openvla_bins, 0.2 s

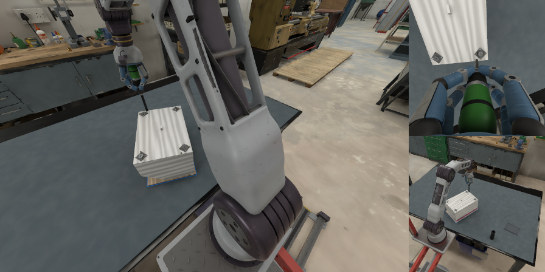R -280 -216 596, -2 69 72, -98 13 -14, 4, tips 18 -10 145, 18 10 145, -18 12 145, -18 -11 145. Base. Camera 570, 0 -70 -72

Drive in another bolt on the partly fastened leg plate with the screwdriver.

128 127 127 128 128 128 0 128 128 128 128 128 128 128 128 128 128 128 127 128 128 128
